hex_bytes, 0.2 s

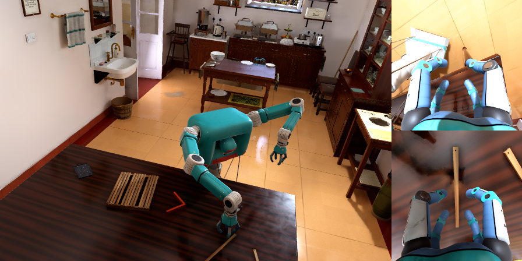R 263 1196 1087, 1 100 1, 1 1 -100, 50, tips 0 -32 123, 32 0 123, 0 31 123, -31 0 124. L 660 1138 1682, 0 100 -1, 100 0 6, 50, tips 0 32 124, 32 0 123, 0 -32 123, -32 0 123. Base. Camera 2069, 4 49 87, 100 -8 0

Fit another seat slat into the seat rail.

8447E27FF7EE7F17EF9AE80080080080080080080080080080080080082982C7FD8037FD7EA9908008008008008008008008008008008008007B77D28EC
